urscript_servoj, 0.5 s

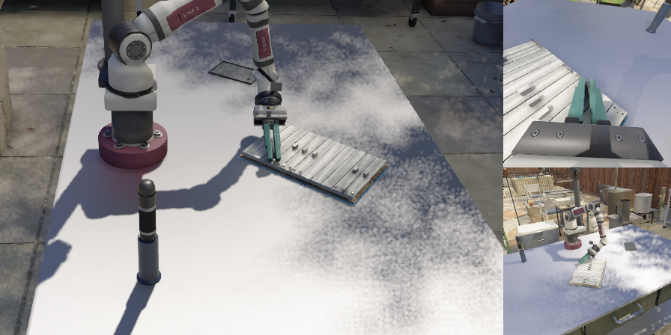R joints -21 60 107 -85 79 -36, 344 -80 33, 0 -88 -47, -100 0 0, 9. Camera 69 -1439 925, 13 82 -56, 99 -12 7
servoj([-0.3744, 1.0519, 1.8604, -1.4896, 1.3815, -0.6275])
rq_move(228)

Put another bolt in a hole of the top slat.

rq_move(220)
